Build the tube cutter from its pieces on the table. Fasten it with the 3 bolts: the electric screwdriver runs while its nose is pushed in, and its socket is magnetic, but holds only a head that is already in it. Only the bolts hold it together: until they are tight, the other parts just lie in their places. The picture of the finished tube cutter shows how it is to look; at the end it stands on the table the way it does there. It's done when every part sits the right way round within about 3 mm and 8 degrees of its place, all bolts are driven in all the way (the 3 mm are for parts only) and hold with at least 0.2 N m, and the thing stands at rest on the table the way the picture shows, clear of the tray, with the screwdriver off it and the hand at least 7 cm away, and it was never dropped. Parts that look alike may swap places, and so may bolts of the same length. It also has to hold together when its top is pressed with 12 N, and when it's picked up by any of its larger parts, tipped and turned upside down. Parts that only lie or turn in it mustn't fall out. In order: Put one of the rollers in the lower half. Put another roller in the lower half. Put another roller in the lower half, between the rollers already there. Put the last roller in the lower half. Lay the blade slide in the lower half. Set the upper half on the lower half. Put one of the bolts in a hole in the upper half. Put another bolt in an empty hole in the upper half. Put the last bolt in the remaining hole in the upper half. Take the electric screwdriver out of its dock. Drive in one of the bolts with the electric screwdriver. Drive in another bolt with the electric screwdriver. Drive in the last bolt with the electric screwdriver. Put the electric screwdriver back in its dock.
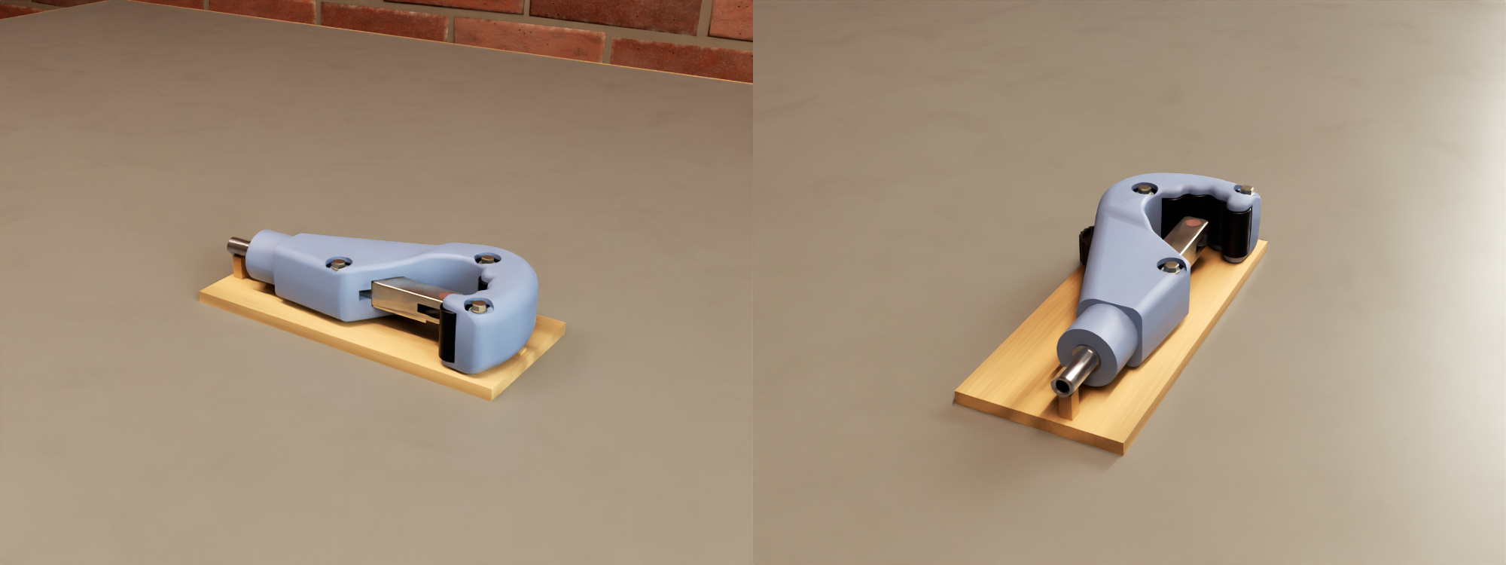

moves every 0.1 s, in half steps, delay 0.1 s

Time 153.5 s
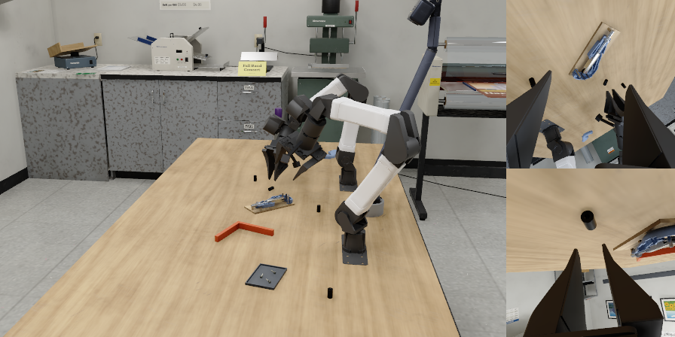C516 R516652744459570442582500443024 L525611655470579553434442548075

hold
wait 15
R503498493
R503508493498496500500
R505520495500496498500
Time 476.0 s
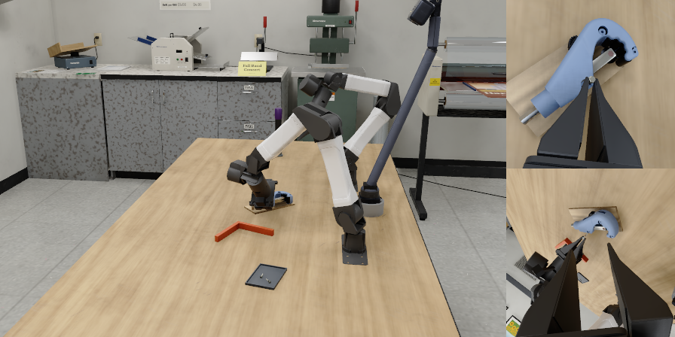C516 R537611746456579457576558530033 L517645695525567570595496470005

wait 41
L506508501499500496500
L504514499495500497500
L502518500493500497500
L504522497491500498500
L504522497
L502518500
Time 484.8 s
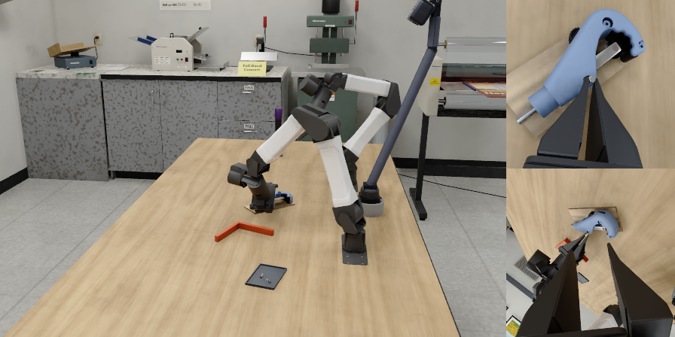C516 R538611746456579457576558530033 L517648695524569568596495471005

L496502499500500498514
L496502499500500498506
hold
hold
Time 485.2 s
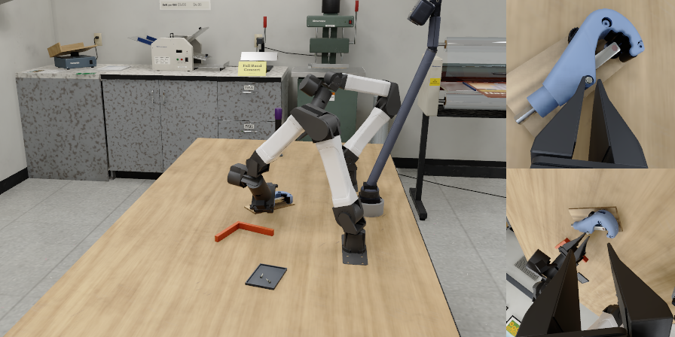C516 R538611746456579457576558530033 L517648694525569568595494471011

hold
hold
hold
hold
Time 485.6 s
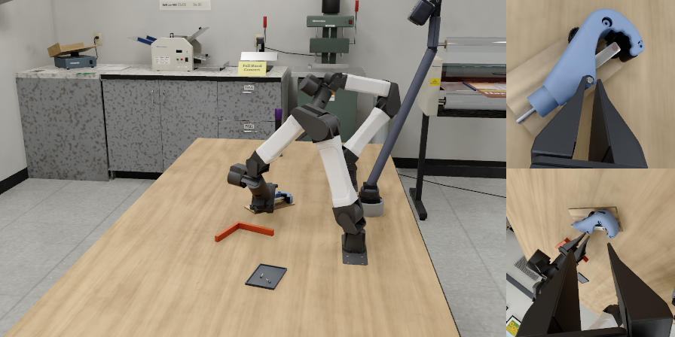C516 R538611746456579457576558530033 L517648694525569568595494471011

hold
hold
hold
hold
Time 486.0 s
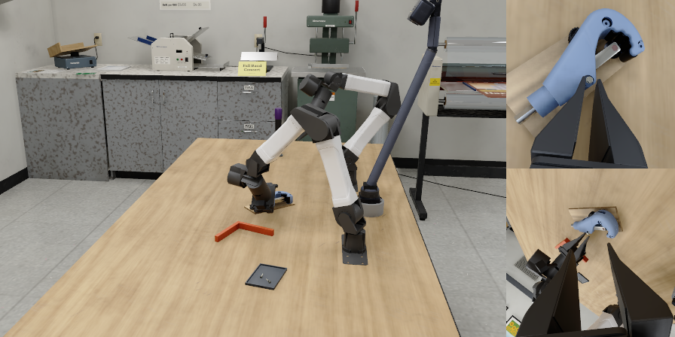C516 R538611746456579457576558530033 L517648694525569568595494471011

hold
hold
hold
hold
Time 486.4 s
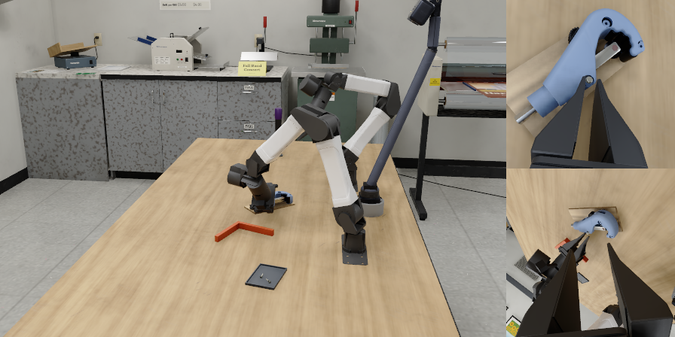C516 R538611746456579457576558530033 L517648694525569568595494471011

hold
hold
hold
hold
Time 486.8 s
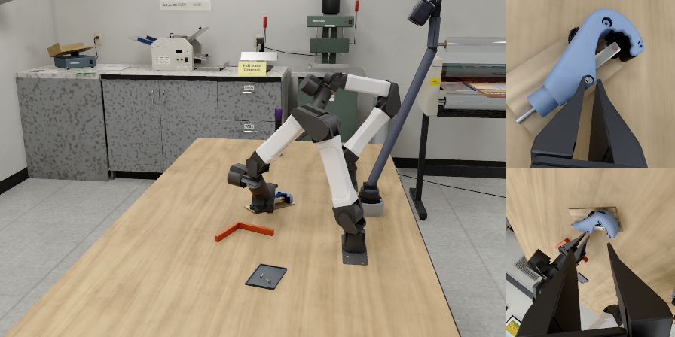C516 R538611746456579457576558530033 L517648694525569568595494471011

hold
hold
hold
hold
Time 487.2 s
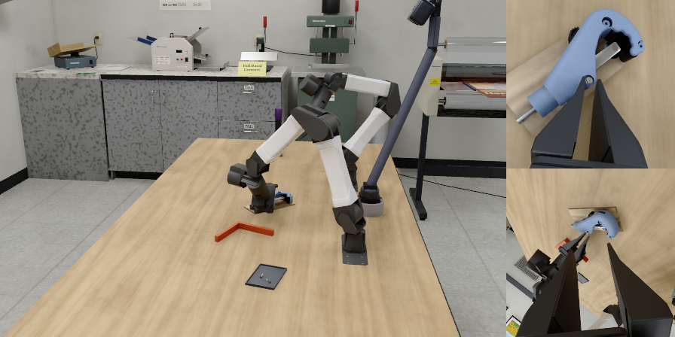C516 R538611746456579457576558530033 L517648694525569568595494471011

hold
hold
hold
hold
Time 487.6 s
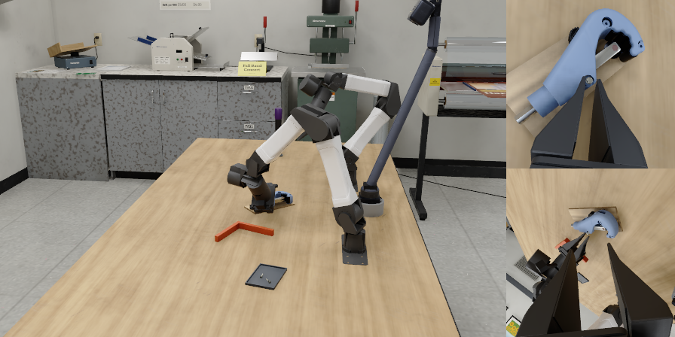C516 R538611746456579457576558530033 L517648694525569568595494471011

hold
hold
hold
hold
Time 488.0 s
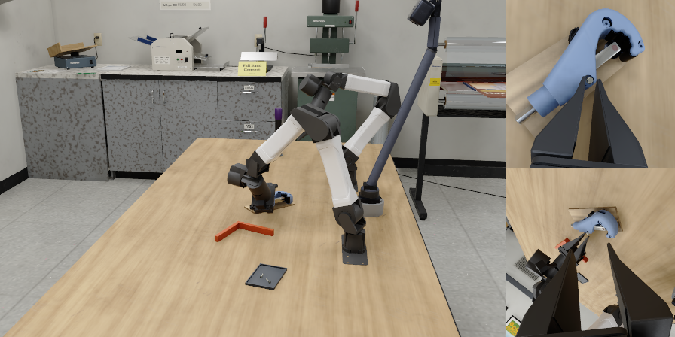C516 R538611746456579457576558530033 L517648694525569568595494471011

hold
hold
hold
hold
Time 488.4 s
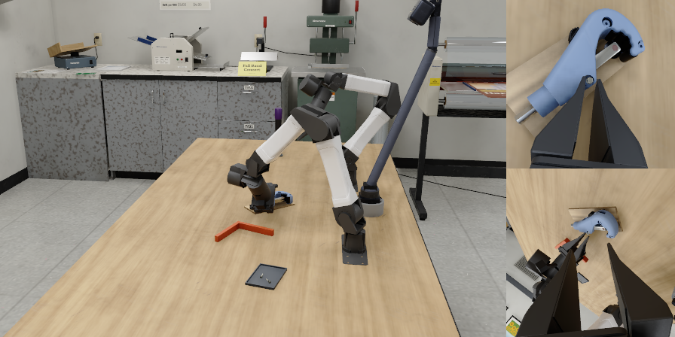C516 R538611746456579457576558530033 L517648694525569568595494471011

hold
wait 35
L496498501
L498484502502500500500
L498470502502502502500
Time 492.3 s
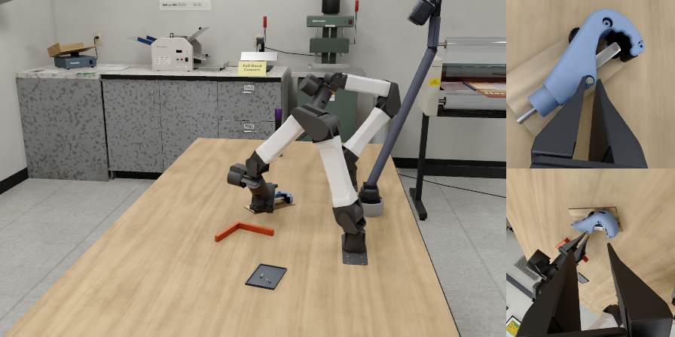C516 R538611746456579457576558530033 L517648694525569568595494471011

L495456497503502505500
L490448492504502511500
L482452483506504517500
L472468475506506521500
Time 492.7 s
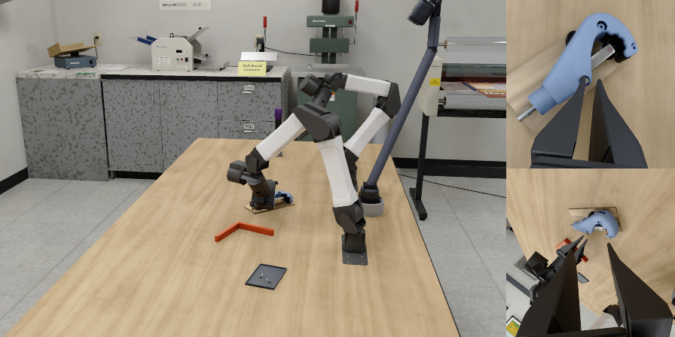C516 R538611746456579457576558530033 L517644694525569568595495470011

L466486464505510525500
L464498454504514530500
L460502443503516536500
L455506432505520542503
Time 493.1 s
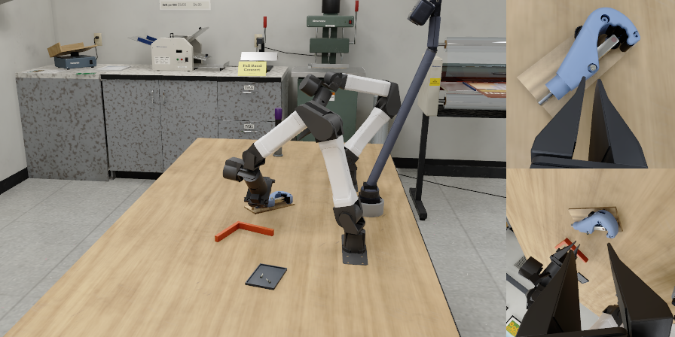C516 R538611746456579457576558530033 L513641688520570569593508465011

L451508414504524548500
L450506398503528554504
L452506385502530559500
L454508379500532559500
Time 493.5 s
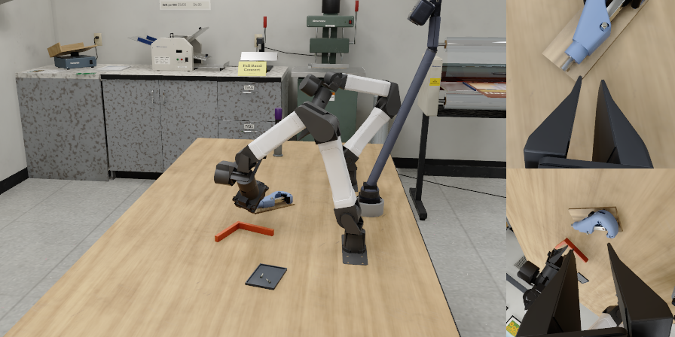C516 R538611746456579457576558530033 L505642675510572569582534453018

L460510376496534560500
L463512373494534560500
L469514372492534559500
L475516368489534557500
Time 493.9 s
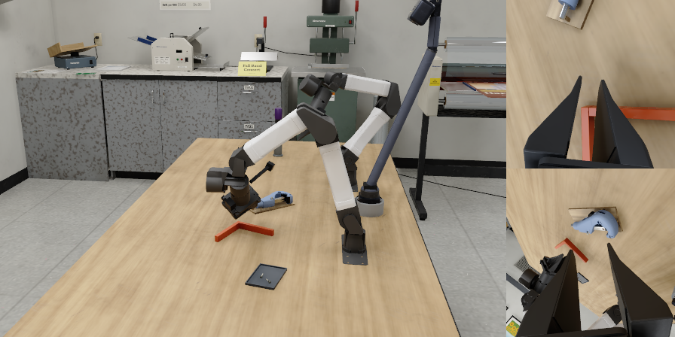C516 R538611746456579457576558530033 L499643654497573568554558440018

L482516365487536556500
L488514364485536556500
L496514362483536555500
L501514359481536555500
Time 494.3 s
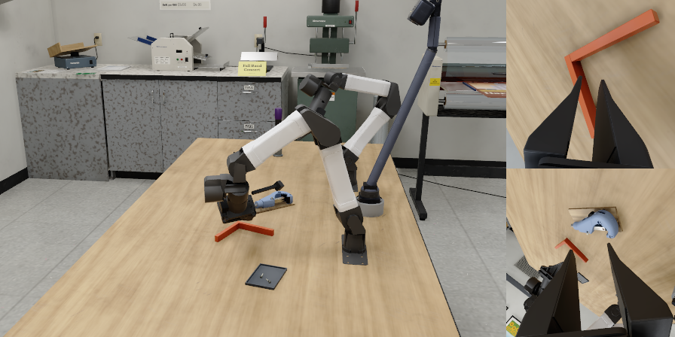C516 R538611746456579457576558530033 L496645632486574565518567428018

L505514358478536554500
L507510358476536552500
L509508357474536550500
L514504362471536549500
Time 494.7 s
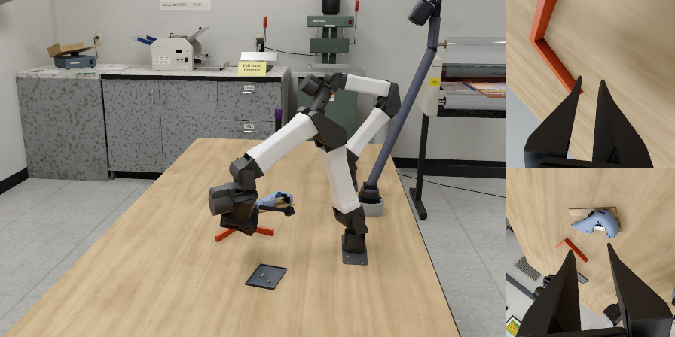C516 R538611746456579457576558530033 L496647608475575561481558421018

L521504367471536547500
L529504375470536543500
L532502389473532538500
L531502404474530532500
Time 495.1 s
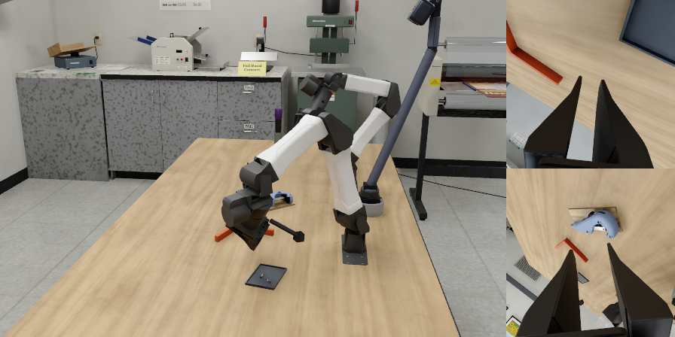C516 R538611746456579457576558530033 L500648586466577555450534421018

L530508420477526527500
L530514430480524523500
L528516439482520520500
L527518445483518518500
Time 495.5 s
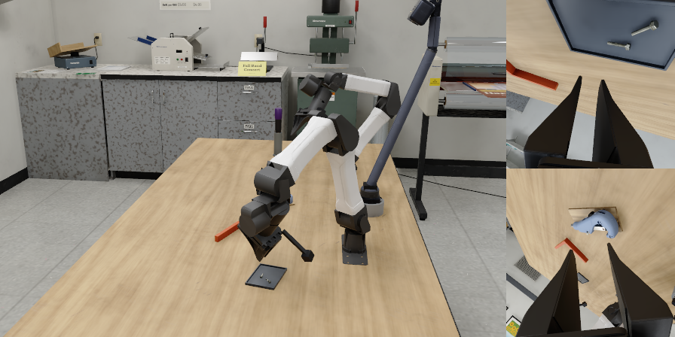C516 R538611746456579457576558530033 L504649571460577550433512427018

L525518454485516515500
L522518461486516513500
L518516470489512508500
L516514480493508506500
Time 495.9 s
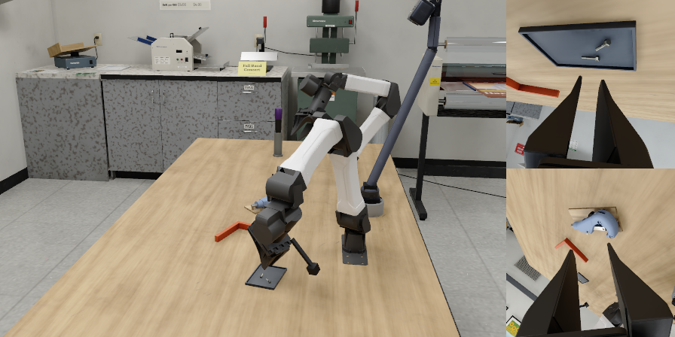C516 R538611746456579457576558530033 L508650562456577546425497434018

L512514489
hold
hold
hold
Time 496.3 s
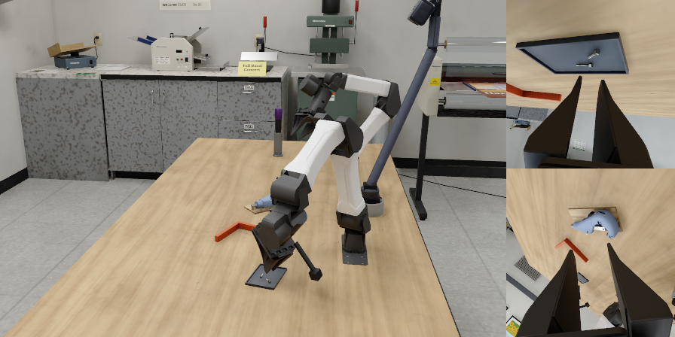C516 R538611746456579457576558530033 L509651560455577545423492436018

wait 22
L504516499
L504522499
L502532502502502500500
L501536504502502502500
L501536504
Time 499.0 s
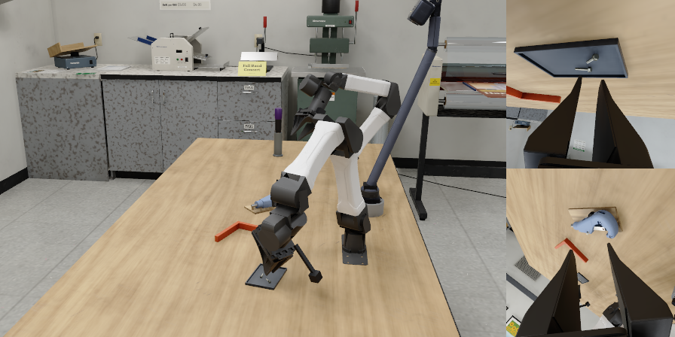C516 R538611746456579457576558530033 L509653560455577545423492437018

L500530502
L500524502502500502500
L500518502
L501514504
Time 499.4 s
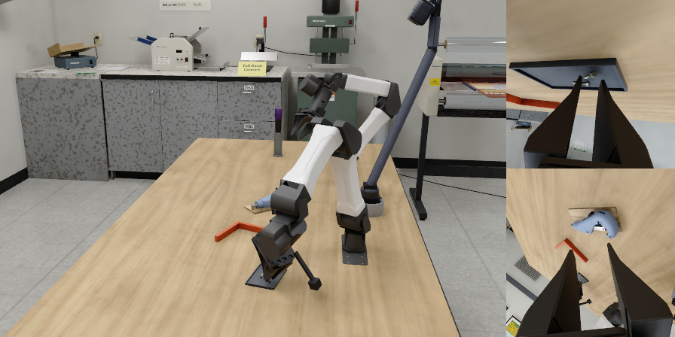C516 R538611746456579457576558530033 L509657560455577545423492437018

L503512504
hold
hold
L500508502502500500481
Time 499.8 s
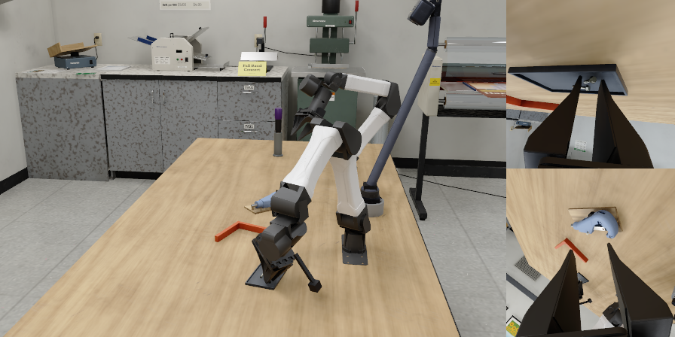C516 R538611746456579457576558530033 L509658560455577545423492437018

hold
hold
L505508503
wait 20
L503504504
L496488503500500502500
L492470500498502502500
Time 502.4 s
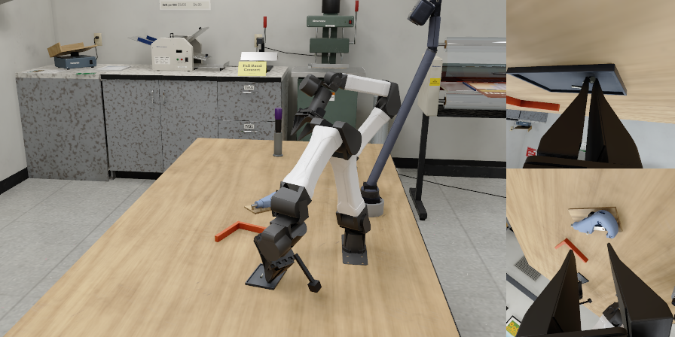C516 R538611746456579457576558530033 L509658560455577545423491437005

L490456502496504501500
L487448505494506499500
L482454514491512496500
L477466525488516492500
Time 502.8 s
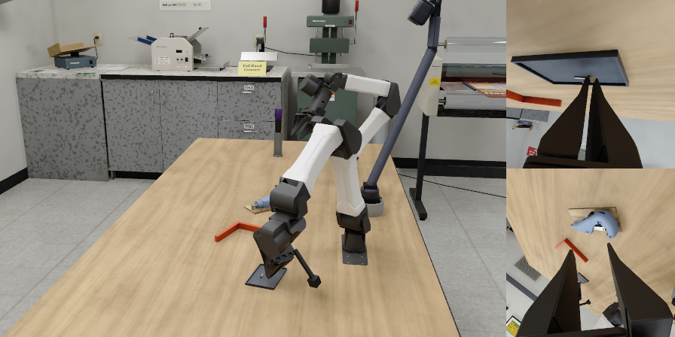C516 R538611746456579457576558530033 L508654561456577546422492438005

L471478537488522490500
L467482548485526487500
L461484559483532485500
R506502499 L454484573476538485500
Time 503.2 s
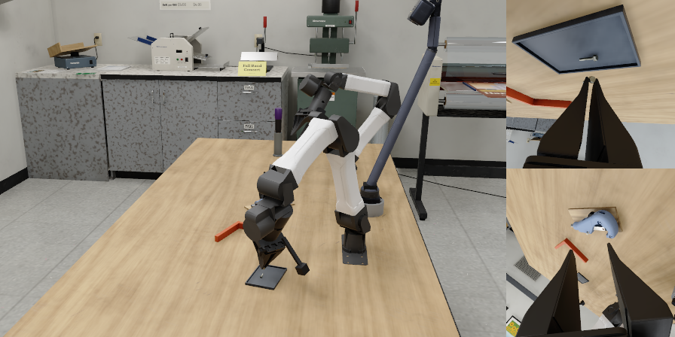C516 R538611746456579457576558530033 L504651567466582546415494448005

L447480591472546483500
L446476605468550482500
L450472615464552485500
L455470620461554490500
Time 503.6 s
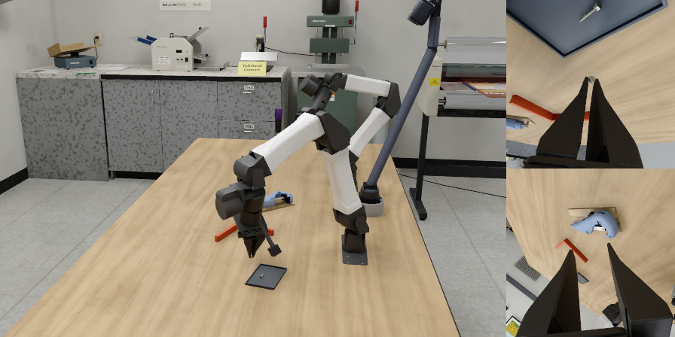C516 R538611746456579457576558530033 L495649582486591540404497472006

L461476625460554494500
L465480628459552498500
L478490631459552500500
L490500631462550504500
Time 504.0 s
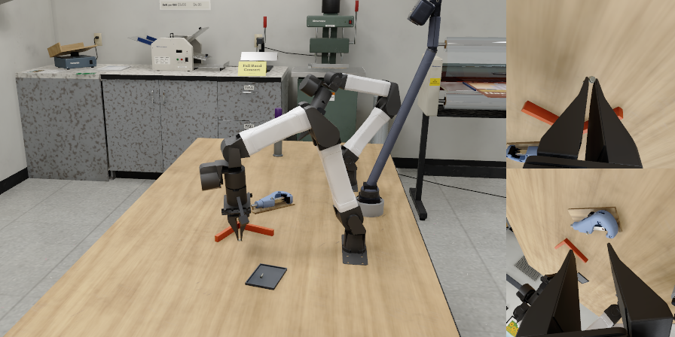C516 R538611746456579457576558530033 L488647603500598520400500504005

L495502632463550508500
L501502631466548511500
L511500631468546513500
L521498628471544516500
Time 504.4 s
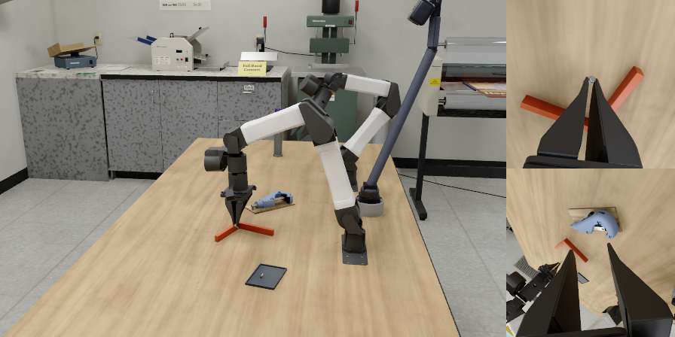C516 R538611746456579457576558530033 L485646626498600498406498533005

L527500627472544520500
L530500624474542522500
L538496623479542525500
L546496621481540526500
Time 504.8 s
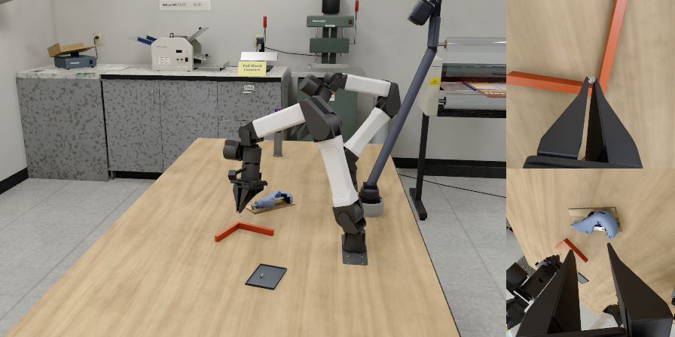C516 R538611746456579457576558530033 L489644649483598485418495557005

L555500617485540528500
L561502616488538529500
L568504612490538529500
L576504609494538530500
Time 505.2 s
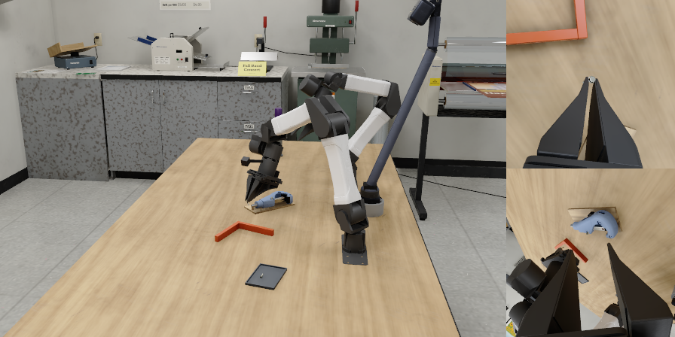C516 R538611746456579457576558530033 L497643670464592483435488575005

L582504601496536529500
L589506594498536529500
L596504588500534529500
L598506578503532526500
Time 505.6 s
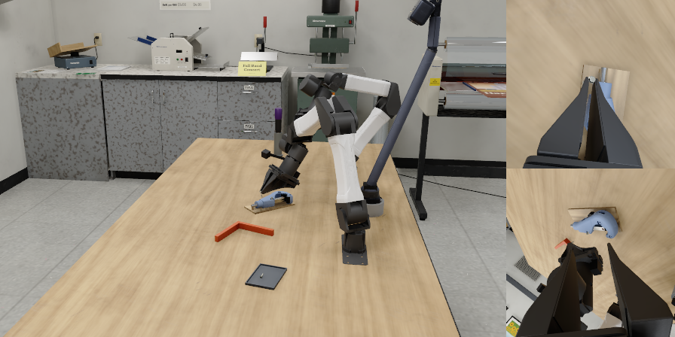C516 R538611746456579457576558530033 L510643688446584492456480588005

L594506566505530523500
L587506553504528522500
L578506543504524520500
L568508533506520517500
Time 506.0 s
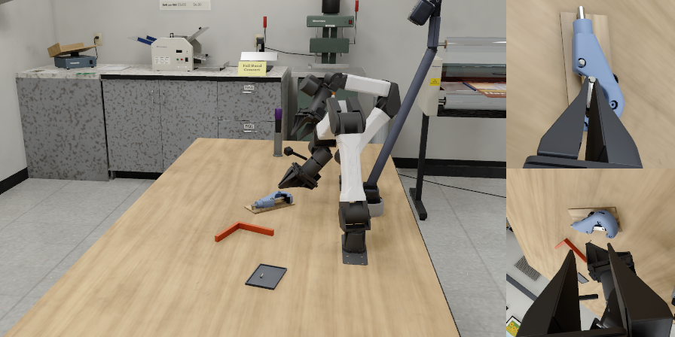C516 R538611746456579457576558530033 L526642701435576505476473593005

L550512522504514511500
L533516513502508508500
L520520508
L509522502
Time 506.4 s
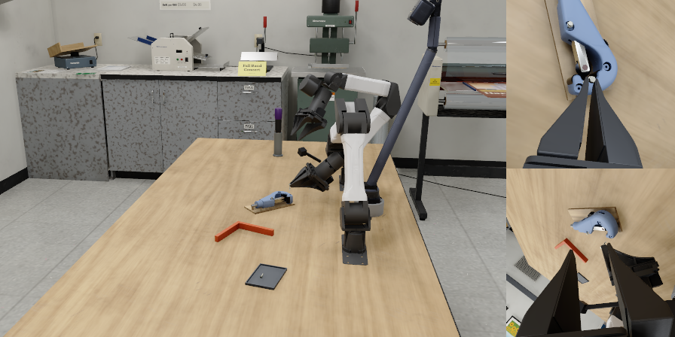C516 R538611746456579457576558530033 L536643706431571514487468594005

L504520497
L502516498
hold
hold
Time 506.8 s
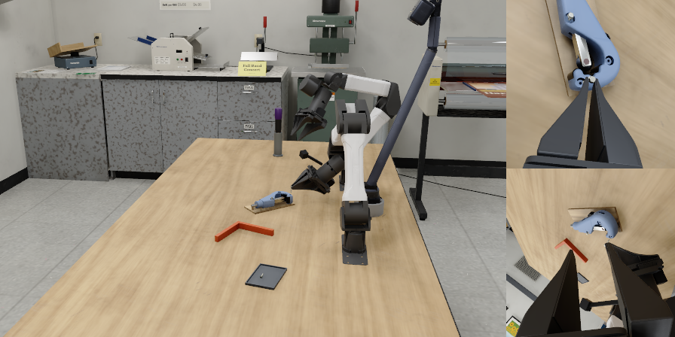C516 R538611746456579457576558530033 L537645706430570514488468594005

hold
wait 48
L499510496
L497514495
L495518495498498502500
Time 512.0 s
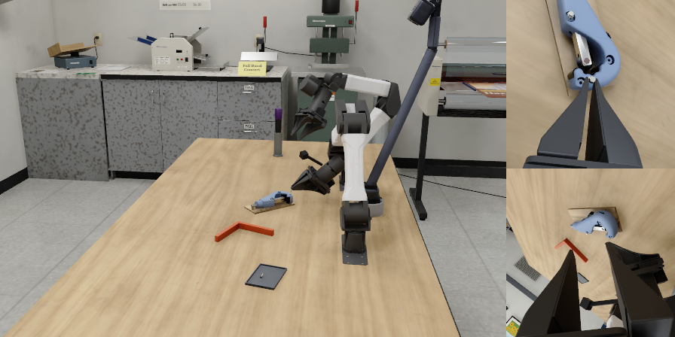C516 R538611746456579457576558530033 L537646706430570514487468594005

L493520495
L493518495
L492514493496498503500
L494514493
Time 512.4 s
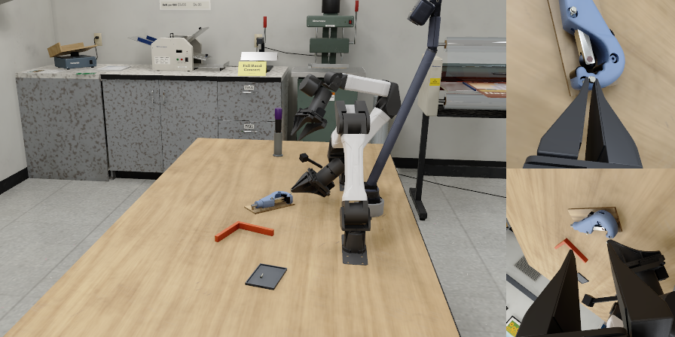C516 R538611746456579457576558530033 L536648706430570514487468594005

L496516493496498501500
L496518493496498499500
L498522492495498497500
L498524490
hold
L500524490493498497500
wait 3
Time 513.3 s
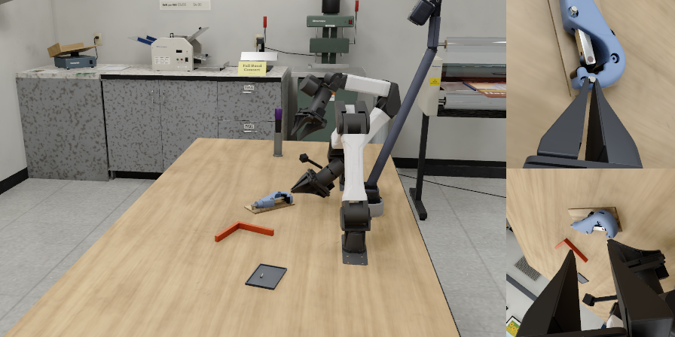C516 R538611746456579457576558530033 L536649706430570514487468594005

L498518490
hold
hold
L498518490495498497500
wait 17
L501512496496500499500
L507504503498502502500
L507502505
hold
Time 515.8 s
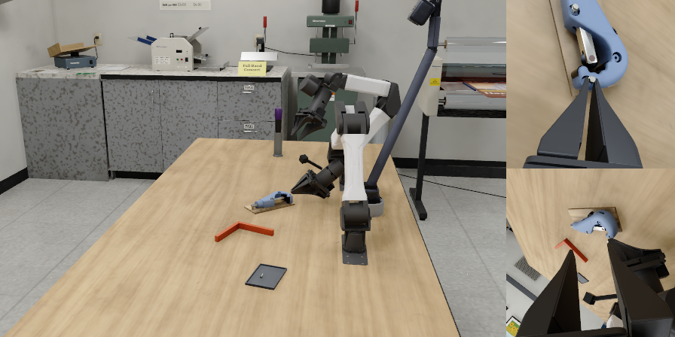C516 R538611746456579457576558530033 L537649706430570514487468594005

hold
L503502504500500502514
L503502504500500502506
hold
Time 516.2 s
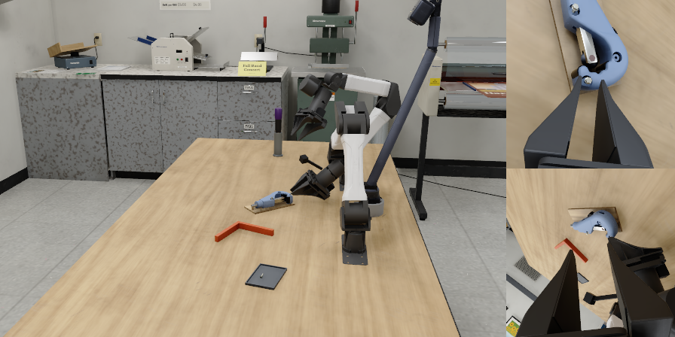C516 R538611746456579457576558530033 L537649706430570514487469594019

hold
hold
hold
hold
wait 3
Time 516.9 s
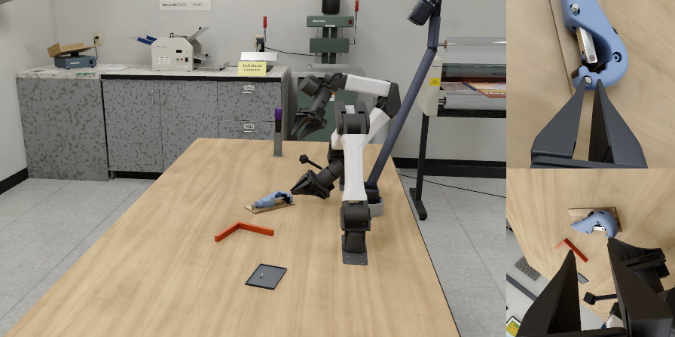C516 R538611746456579457576558530033 L537649706430570514487469594011

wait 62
L500496502
L498482500502500502500
L492466500504498501500
L487452497506494499500
L480444494508490498500
L471450490511484496500
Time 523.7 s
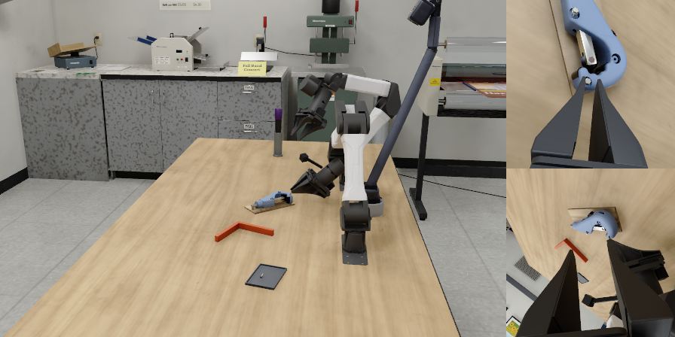C516 R538612746456579457576558530033 L536647705430570513487469594011

L464458483513480493500
L458466476515474493500
L450468465517468492500
L440468455521460492500
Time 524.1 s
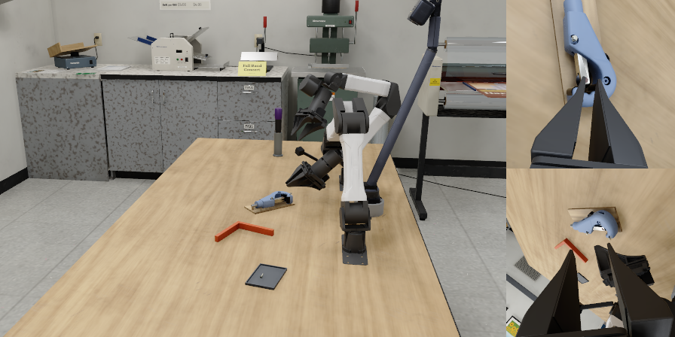C516 R538612746456579457576558530033 L531641702430571509476465591011

L427468444527452490500
L416468430531442490500
L411478416533436491500
L413494404535430491500
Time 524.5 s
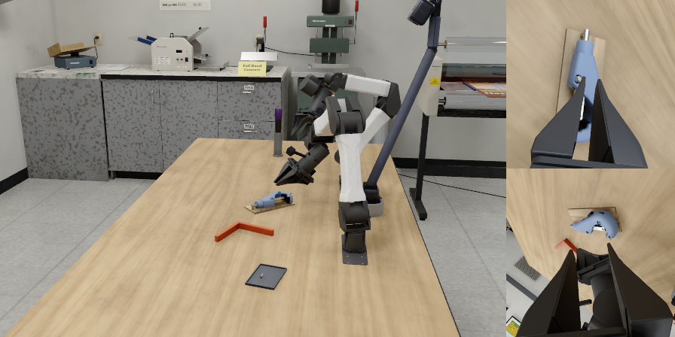C516 R538612746456579457576558530033 L519637693433574500452457576011

L420504400535428493500
L427508397536426495500
L435508393536424497500
L445508391536424499500
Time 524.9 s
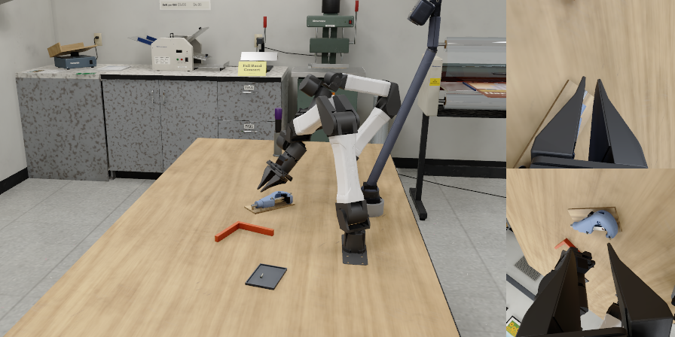C516 R538612746456579457576558530033 L504638676438578487425448541011

L450508390535424501500
L458510388533424501500
L464514385533424501500
L470516386533424503500
